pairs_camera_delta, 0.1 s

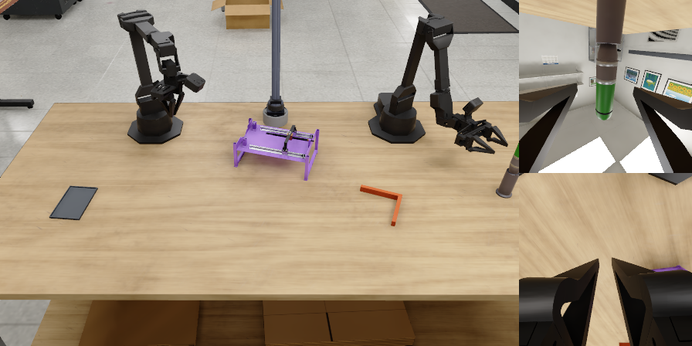R -268 -186 1375, -2 80 59, 41 -54 74, 15. L 747 -83 1386, 56 51 -66, 83 -35 43, 66. Camera 956, -1 -78 -63

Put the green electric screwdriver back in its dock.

R: position x=+0 y=+0 z=+0 rotation rx=+0.1 ry=+0.0 rz=+0.0 grip=-1 | L: position x=-7 y=-10 z=+6
